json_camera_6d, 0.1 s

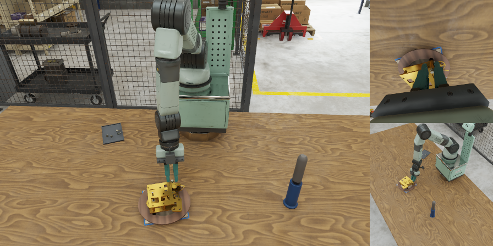R -46 197 1018, 5 93 35, 100 -7 4, 18. Camera 806, -3 -82 -57
{"arm": {"position": [-0.046, 0.197, 1.018], "rotation": [-0.065, -0.350, 0.934, 0.997, -0.070, 0.043], "gripper": 0.018}}

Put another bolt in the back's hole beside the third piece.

{"arm": {"position": [-0.046, 0.195, 1.017], "rotation": [-0.065, -0.350, 0.934, 0.997, -0.070, 0.043], "gripper": 0.026}}
